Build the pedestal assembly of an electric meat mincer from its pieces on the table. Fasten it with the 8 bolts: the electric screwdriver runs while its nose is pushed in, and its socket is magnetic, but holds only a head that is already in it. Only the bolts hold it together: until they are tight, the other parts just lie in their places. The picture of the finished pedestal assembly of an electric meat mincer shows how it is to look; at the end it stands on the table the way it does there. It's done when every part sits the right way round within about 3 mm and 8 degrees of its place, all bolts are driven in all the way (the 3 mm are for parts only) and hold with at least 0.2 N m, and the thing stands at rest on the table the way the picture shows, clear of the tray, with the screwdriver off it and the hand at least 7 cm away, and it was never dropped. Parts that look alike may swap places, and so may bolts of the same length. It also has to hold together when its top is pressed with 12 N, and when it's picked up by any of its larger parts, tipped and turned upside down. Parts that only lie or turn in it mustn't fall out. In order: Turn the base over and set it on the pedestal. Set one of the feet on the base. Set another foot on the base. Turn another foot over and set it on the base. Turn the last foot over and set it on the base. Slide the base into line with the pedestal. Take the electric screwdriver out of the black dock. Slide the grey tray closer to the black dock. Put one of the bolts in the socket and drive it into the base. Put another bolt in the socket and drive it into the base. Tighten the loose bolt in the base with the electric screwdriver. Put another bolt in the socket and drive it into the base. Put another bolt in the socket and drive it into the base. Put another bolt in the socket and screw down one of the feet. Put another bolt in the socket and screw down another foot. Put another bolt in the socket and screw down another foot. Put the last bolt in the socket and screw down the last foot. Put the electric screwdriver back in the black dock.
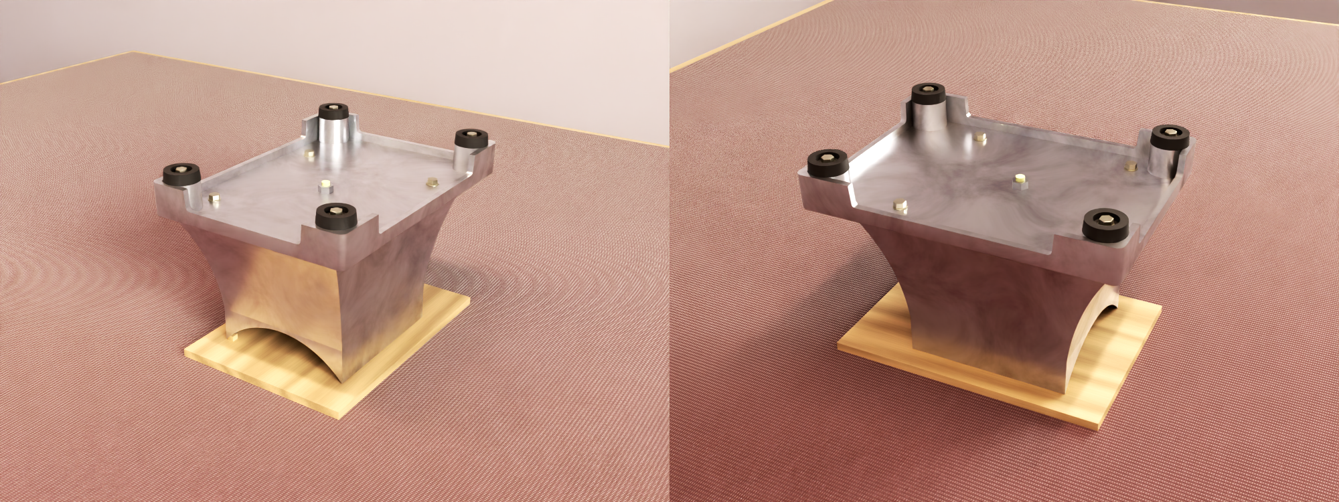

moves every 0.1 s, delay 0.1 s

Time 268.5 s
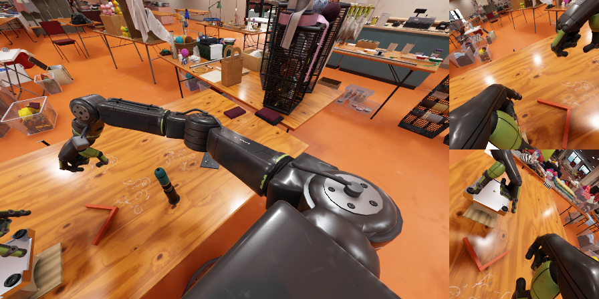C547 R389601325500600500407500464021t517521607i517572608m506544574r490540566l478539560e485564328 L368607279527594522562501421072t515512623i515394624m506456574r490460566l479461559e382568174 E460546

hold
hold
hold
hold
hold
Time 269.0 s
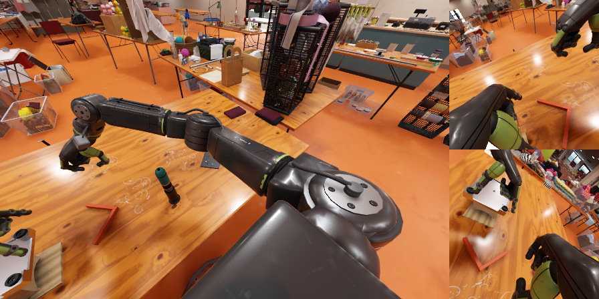C547 R389601325500600500407500464021t517521607i517572608m506544574r490540566l478539560e485564328 L368607279526594522562501421072t515512623i515394624m506456574r490460566l479461559e382568173 E460546

hold
hold
hold
hold
hold
hold
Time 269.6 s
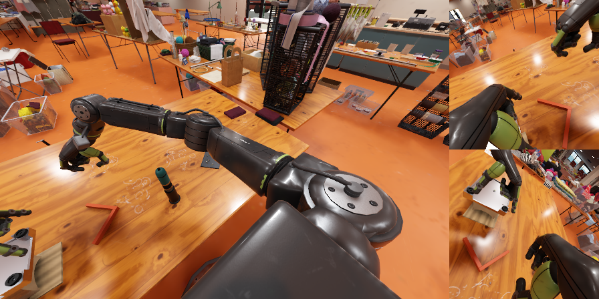C547 R389601325500600500407500464021t517521607i517572608m506544574r490540566l478539560e485564328 L368607279527594522562501421072t515512623i515394624m506456574r490460566l479461559e382568174 E460546

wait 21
Li501500500m500500505r500500502
Li503500500m499495523r500501515l501503506
Li504500500m498472543r498484544l500498529
Li504499500m497449543r498452552l496472547
Lm498445524r498439535l493443537
Lm501470505r500451510l492442512
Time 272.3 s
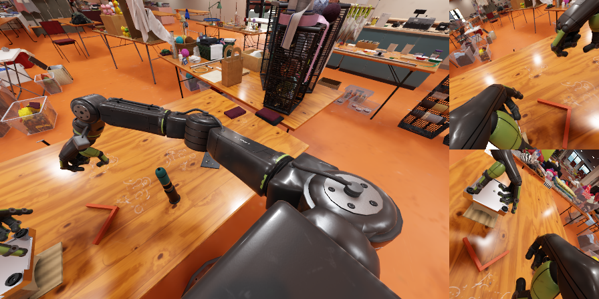C547 R389601325500600500407500464021t517521607i517572608m506544574r490540566l478539560e485564328 L368607279527594522562501421085t515512623i520394624m503430620r488443612l479457592e382568174 E460546

Lm501485499r500480499l497467496
Lr500491498l500485494
Lr500496499l500493496
hold
hold
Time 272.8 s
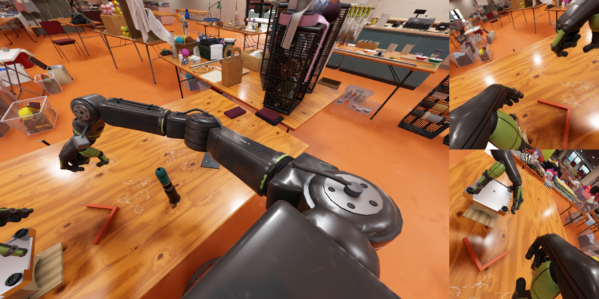C547 R389601325500600500407500464021t517521607i517572608m506544574r490540566l478539560e485564328 L368607279527594522562501421096t515512623i521394624m504394625r488395622l472398604e382568174 E460546

Ll500500501
Ll500500501
hold
hold
hold
hold
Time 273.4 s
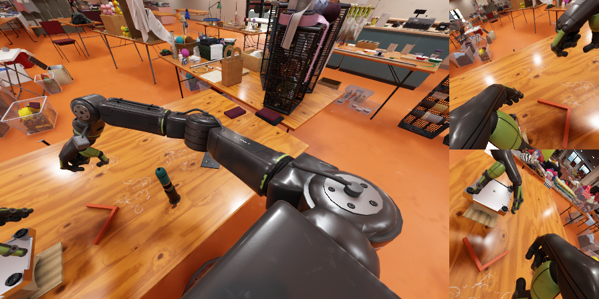C547 R389601325500600500407500464021t517521607i517572608m506544574r490540566l478539560e485564328 L368607279527594522562501421096t515512623i521394624m504394625r488393621l472396602e382568174 E460546

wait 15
L502498501
R508497502498501503500 L505496505501500498500
R515494504496501507500 L508493510502500494500
R522491507493502511500 L514488519503501490500
R526488509491503514500 L519484526503501487500
R532489511491503515500 L522483530504501484500
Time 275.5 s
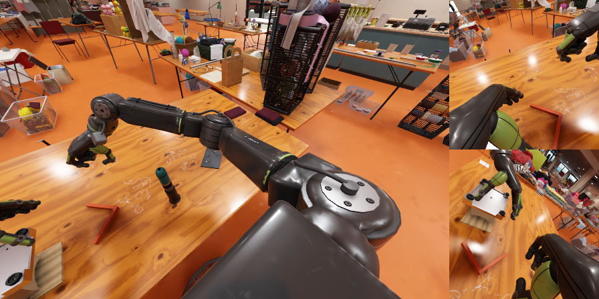C547 R395599327487599493407486467021t517521607i517572608m506544574r490540566l478539560e494569334 L373604286537590524561497421096t515512623i521394624m504394625r488393621l472396602e381569178 E460546

R537489512491503514500 L523483532505502483500
R542492514492504513500 L525485530506502482500
R545495516494504512500 L527487528507502482500
R546499516495504510500e554515505 L528489527507503483500
R546501515496504507500 L529490526508503484500
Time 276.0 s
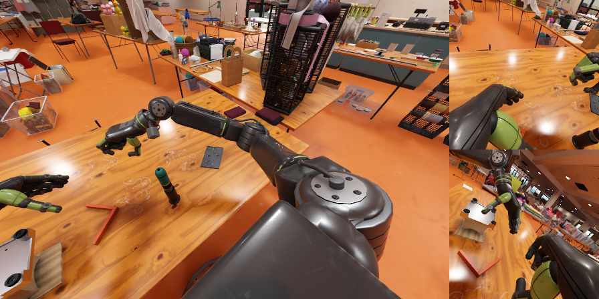C547 R415594334462591482412459477021t517521607i517572608m506544574r490540566l478539560e522582342 L386596302565570531555486418096t515512623i521394624m504394625r488393621l472396602e379575191 E460546

R546503514498504504500 L529493525508503484500
R546505513499503502500 L529497524509504484500
R546507512500503501500 L528501521510505484500
R546510511501503499500 L527504517510505485500e511523515
R544511511502502497500 L527508513510506486500
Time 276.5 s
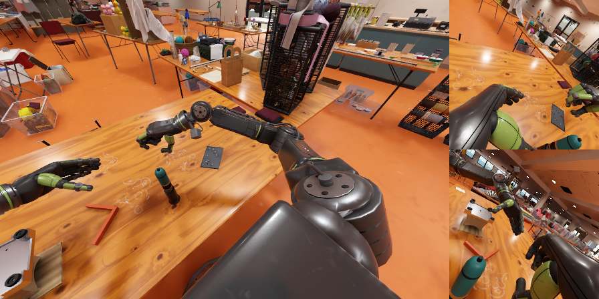C547 R440598342456588483413453485021t517521607i517572608m506544574r490540566l478539560e550585341 L402593315584542534543485411096t515512623i521394624m504394625r488393621l472396602e382585202 E460546

R543512511502501496500 L527514511510506486500
R542512511503501495500 L528519508511507486500
R542512510504501494500 L529523505511508487500
R541512509504500492500 L527526502510508488500
R540513509504499492500 L523526500509508489500
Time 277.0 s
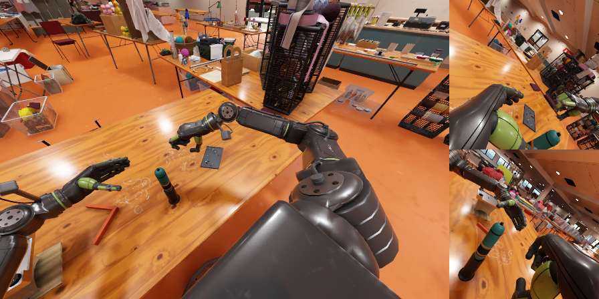C547 R463605348463592490409462485021t517521607i517572608m506544574r490540566l478539560e571580337 L417602320596513527528494404096t515512623i521394624m504394625r488393621l472396602e393602209 E460546

R536512507503499493500 L517521499507506492500
R529510506503500494500 L511513499504504495500
R520507504502500495500 L505506499502502497500
R513504503501500496500 L501502499501501499500
hold
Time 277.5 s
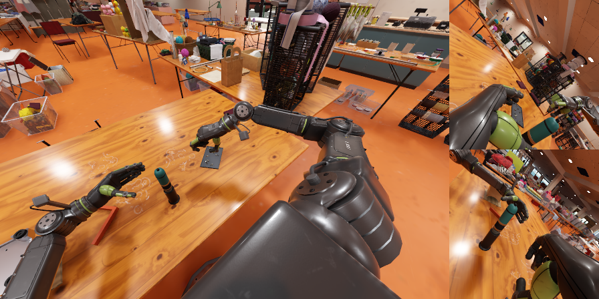C547 R479611352473596494405473482021t517521607i517572608m506544574r490540566l478539560e582573333 L424610320598500519519500402096t515512623i521394624m504394625r488393621l472396602e403611215 E460546

hold
R500499499
hold
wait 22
L502499499
L508499499
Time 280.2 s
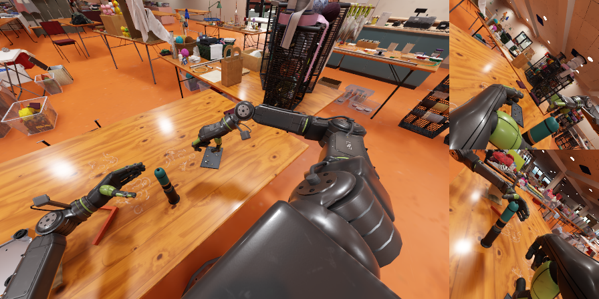C547 R480611353474597495405474482021t517521607i517572608m506544574r490540566l478539560e583572332 L424610320598500519519500402096t515512623i521394624m504394625r488393621l472396602e403611215 E460546

L516500500
L525499501
L531499502
L533499503e505505499
Re500497501 L532499504
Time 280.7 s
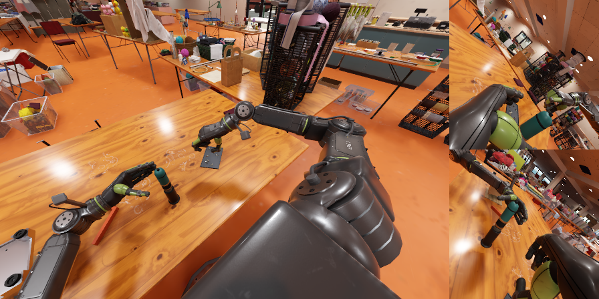C547 R480611353474597495405474482021t517521607i517572608m506544574r490540566l478539560e583572332 L436610321598500519519500402096t515512623i521394624m504394625r488393621l472396602e406614214 E460546

L532497504
L532498504
R500499498 L528499504
L523499503
L516499501
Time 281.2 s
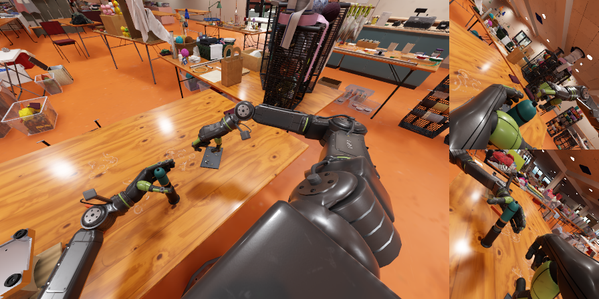C547 R480611353475597495405474482021t517521607i517572608m506544574r490540566l478539560e583571333 L452609324598500519519501402096t515512623i521394624m504394625r488393621l472396602e410616215 E460546

L511499499
L508498499
L506499499
hold
hold
